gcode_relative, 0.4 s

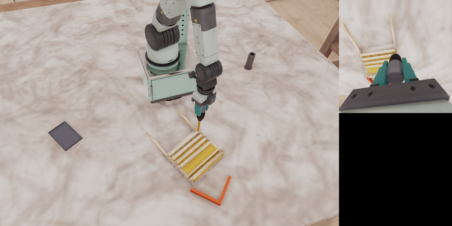R 302 51 190, -1 -1 -100, -45 89 -1, 36. Camera 901 -280 1010, -59 19 -78, 30 95 0

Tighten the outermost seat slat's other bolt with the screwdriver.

G91 G1 X1.5 Y-3.2 Z5.1 A0.0 B0.0 C0.0 S0.2
